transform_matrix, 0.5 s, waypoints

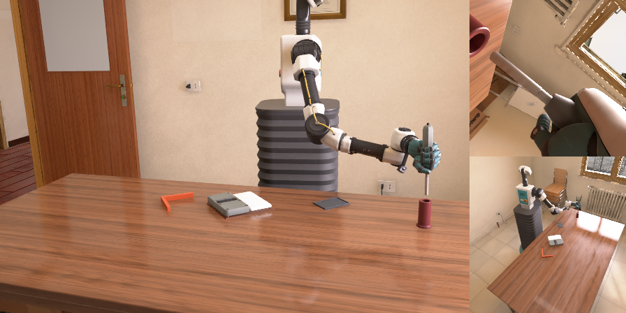R 400 -684 217, -32 -94 -6, 94 -31 -12, 0, tips 35 63 103, 20 37 68, 6 36 68, -10 33 64, -21 32 62. Base. Camera 122 -2250 653, -19 95 -25, 98 19 -4
matrix: -0.094 0.941 -0.324 0.400 0.096 -0.315 -0.944 -0.684 -0.991 -0.120 -0.061 0.217; gripper: 0.000; thumb: 0.035 0.063 0.103; index: 0.020 0.037 0.068; middle: 0.006 0.036 0.068; ring: -0.010 0.033 0.064; little: -0.021 0.032 0.062
base: 0.000 0.000 0.000

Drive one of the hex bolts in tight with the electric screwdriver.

matrix: -0.090 0.941 -0.325 0.399 0.103 -0.316 -0.943 -0.684 -0.991 -0.119 -0.069 0.221; thumb: 0.034 0.065 0.102; index: 0.020 0.045 0.059; middle: 0.006 0.045 0.057; ring: -0.009 0.043 0.051; little: -0.021 0.040 0.048
